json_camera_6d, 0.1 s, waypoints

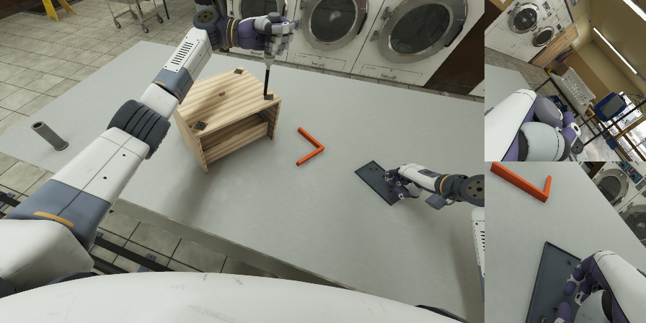R 483 86 634, -2 52 86, -28 -83 49, 2, tips 17 35 106, 18 60 108, 6 43 74, -10 41 66, -21 39 59. L 108 -267 432, 55 68 -49, -84 48 -27, 0, tips 35 -65 102, 20 -39 67, 5 -38 67, -9 -33 63, -22 -31 60. Base. Camera 588, 0 -58 -81
{"right": {"position": [0.483, 0.086, 0.634], "rotation": [-0.961, 0.229, -0.158, -0.278, -0.826, 0.491], "gripper": 0.002, "thumb": [0.017, 0.035, 0.106], "index": [0.018, 0.060, 0.108], "middle": [0.006, 0.043, 0.074], "ring": [-0.010, 0.041, 0.066], "little": [-0.021, 0.039, 0.059]}, "left": {"position": [0.108, -0.267, 0.432], "rotation": [-0.051, -0.559, -0.828, -0.836, 0.477, -0.270], "gripper": 0.000, "thumb": [0.035, -0.065, 0.102], "index": [0.020, -0.039, 0.067], "middle": [0.005, -0.038, 0.067], "ring": [-0.009, -0.033, 0.063], "little": [-0.022, -0.031, 0.060]}, "base": [0.000, 0.000, 0.000]}

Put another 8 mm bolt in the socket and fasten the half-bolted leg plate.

{"right": {"position": [0.485, 0.093, 0.639], "rotation": [-0.957, 0.242, -0.158, -0.289, -0.824, 0.487], "gripper": 0.001, "thumb": [0.017, 0.035, 0.106], "index": [0.018, 0.059, 0.108], "middle": [0.006, 0.043, 0.073], "ring": [-0.010, 0.041, 0.065], "little": [-0.021, 0.039, 0.059]}, "left": {"position": [0.108, -0.267, 0.432], "rotation": [-0.049, -0.560, -0.827, -0.836, 0.476, -0.273], "gripper": 0.000, "thumb": [0.034, -0.069, 0.100], "index": [0.020, -0.046, 0.056], "middle": [0.005, -0.045, 0.056], "ring": [-0.010, -0.044, 0.054], "little": [-0.022, -0.041, 0.048]}, "base": [0.000, 0.000, 0.000]}
